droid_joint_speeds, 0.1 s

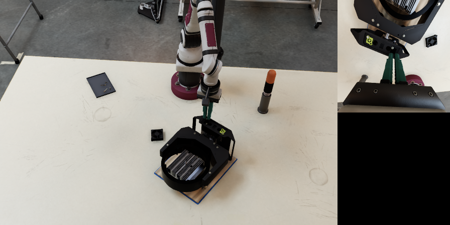R joints -14 15 116 -15 58 -166, 329 81 171, 0 0 -100, -26 -97 0, 5. Camera 1338 30 1267, -68 -6 -73, -9 100 0

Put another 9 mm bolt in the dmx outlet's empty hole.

[0.03, 0.04, 0.04, 0.03, -0.08, 0.00, 1.00]
